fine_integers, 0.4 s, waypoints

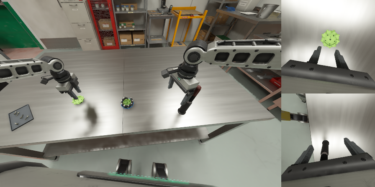R 425 -142 161, 0 0 -100, 90 43 0, 100. L 446 425 73, 0 0 -100, 99 17 0, 45. Base. Head 5 50. Camera 117 7 516, 64 6 -77, 9 -100 0
42487,-14212,16083,-16782,-26540,-13,10045,44551,42467,7334,20237,23987,-34,4461,0,0,0,880,8738

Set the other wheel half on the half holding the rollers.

42488,-14211,16083,-16813,-26522,-34,10045,44708,43962,6014,24460,19673,-46,7684,0,5,5,880,8731
